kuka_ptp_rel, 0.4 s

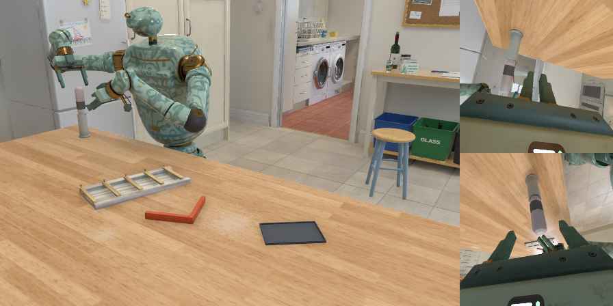R joints 99 57 -55 124 138 -102 25, 463 -154 989, 13 51 -85, -97 25 0, 88. L joints 68 37 -43 121 102 -79 14, 514 28 924, 21 -80 -56, 97 25 1, 13. Torso joints 168. Base. Camera 1435 1389 1286, -76 -56 -33, -60 80 1

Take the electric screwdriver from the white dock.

R: PTP_REL {A1 -4.57, A2 -0.86, A3 0.65, A4 -0.54, A5 -0.95, A6 1.03, A7 -7.36}
R: GRIP(70.6)
